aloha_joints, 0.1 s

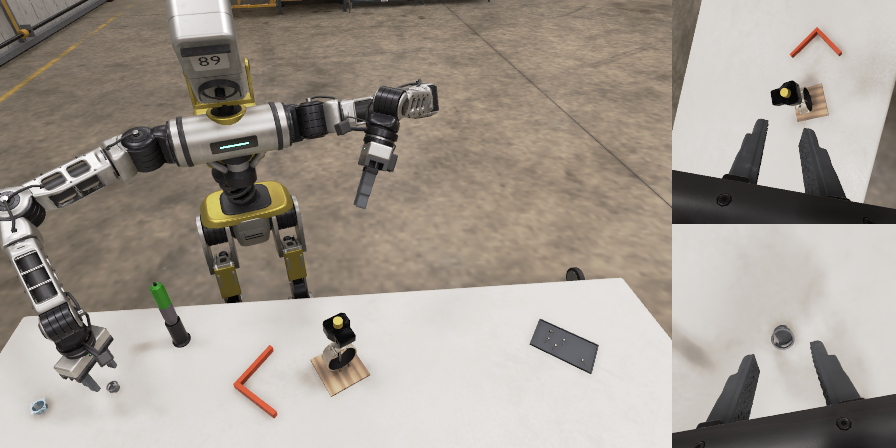R joints 75 70 -102 90 -95 64 -37, 411 -421 72, 0 -1 -100, 85 -53 1, 49. L joints 117 72 -89 116 -70 73 -62, 426 222 430, 40 -45 -80, -83 19 -53, 31. Torso joints 449. Base. Camera 1045 -23 944, -72 22 -65, 31 95 -3
[2.038, 1.263, -1.554, 2.025, -1.215, 1.273, -1.079, 0.28, 1.309, 1.228, -1.778, 1.568, -1.664, 1.120, -0.639, 0.45, 0.449, 0.000, 0.000, 0.000]

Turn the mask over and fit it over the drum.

[2.037, 1.263, -1.554, 2.024, -1.215, 1.273, -1.078, 0.28, 1.304, 1.226, -1.779, 1.567, -1.667, 1.112, -0.637, 0.45, 0.449, 0.000, 0.000, 0.000]
